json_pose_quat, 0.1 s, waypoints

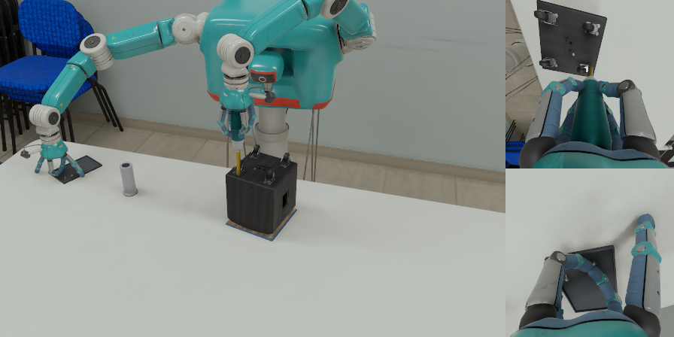R 354 -661 768, 0 0 -100, -100 -5 0, 0, tips 0 -5 111, 82 0 119, 0 6 111, -79 0 120. L 488 -8 1069, 0 0 -100, 78 62 0, 26, tips 0 20 122, 20 0 122, 0 -20 122, -21 0 122. Base. Camera 1589 264 1693, -82 -17 -55, -20 98 -1
{"right": {"position": [0.354, -0.661, 0.768], "rotation": [0.001, -0.726, 0.688, -0.001], "gripper": 0.000, "thumb": [0.000, -0.005, 0.111], "index": [0.082, 0.000, 0.119], "middle": [0.000, 0.006, 0.111], "ring": [-0.079, 0.000, 0.120]}, "left": {"position": [0.488, -0.008, 1.069], "rotation": [0.001, 0.436, 0.900, 0.002], "gripper": 0.026, "thumb": [0.000, 0.020, 0.122], "index": [0.020, 0.000, 0.122], "middle": [0.000, -0.020, 0.122], "ring": [-0.021, 0.000, 0.122]}, "base": [0.000, 0.000, 0.000]}

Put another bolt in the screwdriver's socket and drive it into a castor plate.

{"right": {"position": [0.354, -0.662, 0.766], "rotation": [0.000, -0.726, 0.688, -0.001], "thumb": [0.000, 0.001, 0.106], "index": [0.083, 0.000, 0.119], "middle": [0.000, -0.005, 0.102], "ring": [-0.075, 0.000, 0.122]}, "left": {"position": [0.487, -0.008, 1.064], "rotation": [-0.002, 0.436, 0.900, 0.002], "gripper": 0.011, "thumb": [0.001, -0.010, 0.102], "index": [-0.022, 0.003, 0.084], "middle": [0.002, 0.021, 0.089], "ring": [0.019, 0.003, 0.089]}, "base": [-0.001, 0.000, 0.000]}
